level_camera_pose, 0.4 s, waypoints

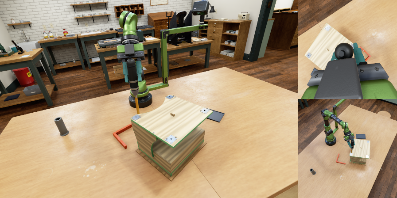R -77 219 534, 1 85 -53, -100 1 -1, 36. Camera 1350, -4 50 86, 100 9 0
R481555383501585447400501499036

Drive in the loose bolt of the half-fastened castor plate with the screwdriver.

R482556382501585447400501499026
